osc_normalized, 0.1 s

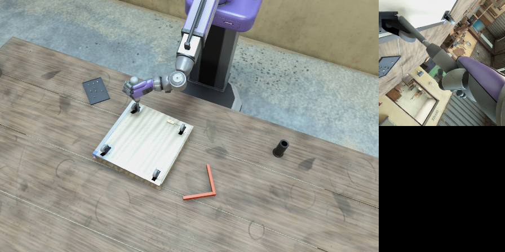R 634 -194 200, -20 -98 -3, 97 -19 -17, 0, tips 35 65 102, 19 32 74, 6 29 74, -8 26 69, -20 27 71. Base. Camera 1275 283 1107, -51 -14 -85, -35 94 5

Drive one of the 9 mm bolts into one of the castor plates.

[0.001, 0.001, -0.004, 0.000, 0.000, 0.000, 1.00, 0.000, 0.000, 0.000, 0.000, 0.000, 0.000, 0.000, 0.000, 0.000, 0.000, 0.000, 0.000, 0.000, 0.000, 0.000, 0.000, 0.000, 0.000]
